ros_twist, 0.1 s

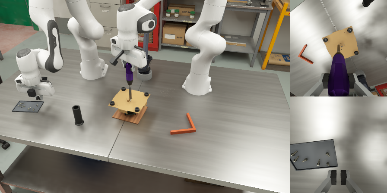R 466 -495 833, -1 0 -100, -7 100 0, 8. L 404 21 1070, 0 0 -100, -47 -88 0, 34. Camera 1357 329 1653, -77 -19 -61, -24 97 1

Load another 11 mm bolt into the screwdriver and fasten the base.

right_twist: {linear: {x: 0.020, y: -0.078, z: -0.062}, angular: {x: -0.02, y: 0.04, z: 0.66}}
right_gripper: {position: 0.009}
left_twist: {linear: {x: 0.000, y: -0.001, z: 0.000}, angular: {x: 0.00, y: 0.00, z: 0.00}}
left_gripper: {position: 0.000}
